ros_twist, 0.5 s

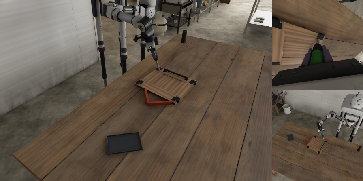R 528 -376 155, 12 37 -92, -52 81 26, 32. Base. Camera 1024 -1329 672, -44 67 -60, 83 56 0

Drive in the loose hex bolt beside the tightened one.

twist: {linear: {x: 0.000, y: 0.084, z: 0.057}, angular: {x: -0.48, y: 0.08, z: 0.61}}
gripper: {position: 0.000}
cmd_vel: {linear: {x: 0.000, y: 0.000}, angular: {z: 0.000}}
